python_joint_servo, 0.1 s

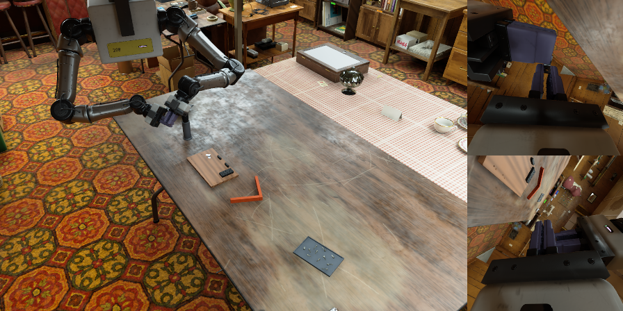R joints 41 21 -80 110 -12 -45 112, 466 93 185, 68 66 -32, -27 63 73, 2. L joints 41 40 -52 113 65 -61 16, 497 92 220, 27 -63 -72, 69 65 -31, 10. Torso joints 720. Base. Camera 1881 -34 1083, -76 23 -62, 30 95 -2
right.servo_j([0.722, 0.368, -1.399, 1.917, -0.209, -0.786, 1.946])
right.gripper.move(0.002)
left.servo_j([0.717, 0.694, -0.913, 1.974, 1.141, -1.071, 0.274])
left.gripper.move(0.010)
torso.move(0.720)
base.move(0.000, 0.000, 0.000)

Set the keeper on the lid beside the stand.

right.gripper.move(0.010)
left.servo_j([0.717, 0.693, -0.912, 1.973, 1.142, -1.071, 0.274])
left.gripper.move(0.000)
